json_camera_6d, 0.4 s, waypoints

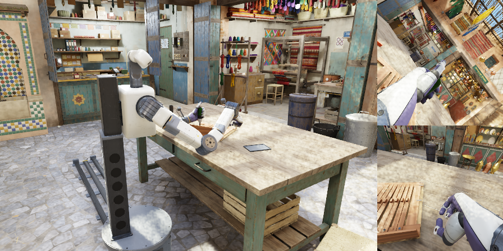R 286 5 1740, -27 71 64, 83 -16 54, 1, tips 17 35 106, 18 59 108, 6 43 74, -10 40 66, -21 39 60. L 131 -104 1837, 95 -15 -28, -19 43 -88, 0, tips 68 -94 79, 21 -45 88, 5 -38 81, -11 -35 76, -28 -44 78. Base. Camera 609, -1 -96 -28
{"right": {"position": [0.286, 0.005, 1.740], "rotation": [-0.489, -0.680, 0.547, 0.828, -0.164, 0.536], "gripper": 0.001, "thumb": [0.017, 0.035, 0.106], "index": [0.018, 0.059, 0.108], "middle": [0.006, 0.043, 0.074], "ring": [-0.010, 0.040, 0.066], "little": [-0.021, 0.039, 0.060]}, "left": {"position": [0.131, -0.104, 1.837], "rotation": [-0.256, -0.888, -0.382, -0.187, 0.434, -0.882], "gripper": 0.000, "thumb": [0.068, -0.094, 0.079], "index": [0.021, -0.045, 0.088], "middle": [0.005, -0.038, 0.081], "ring": [-0.011, -0.035, 0.076], "little": [-0.028, -0.044, 0.078]}, "base": [0.000, 0.000, 0.000]}

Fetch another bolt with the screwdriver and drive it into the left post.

{"right": {"position": [0.286, 0.006, 1.740], "rotation": [-0.489, -0.680, 0.547, 0.828, -0.164, 0.536], "gripper": 0.001, "thumb": [0.017, 0.035, 0.106], "index": [0.018, 0.059, 0.107], "middle": [0.006, 0.043, 0.074], "ring": [-0.010, 0.040, 0.066], "little": [-0.021, 0.039, 0.060]}, "left": {"position": [0.131, -0.100, 1.839], "rotation": [-0.253, -0.889, -0.382, -0.188, 0.433, -0.882], "gripper": 0.000, "thumb": [0.064, -0.095, 0.080], "index": [0.021, -0.045, 0.083], "middle": [0.005, -0.040, 0.076], "ring": [-0.012, -0.036, 0.072], "little": [-0.029, -0.045, 0.077]}, "base": [0.000, 0.000, 0.000]}
